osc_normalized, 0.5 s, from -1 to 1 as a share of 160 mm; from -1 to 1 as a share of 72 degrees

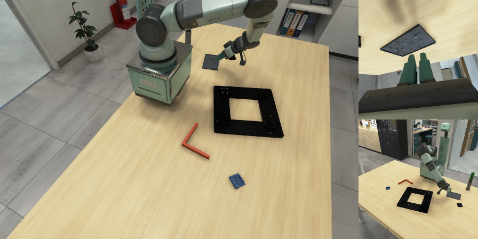R 192 314 80, -64 18 -74, -27 -96 0, 12. Camera 394 -654 743, -26 55 -79, 91 42 -1

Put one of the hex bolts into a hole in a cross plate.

[-0.226, 0.005, -0.184, 0.010, 0.067, 0.256, 0.75]
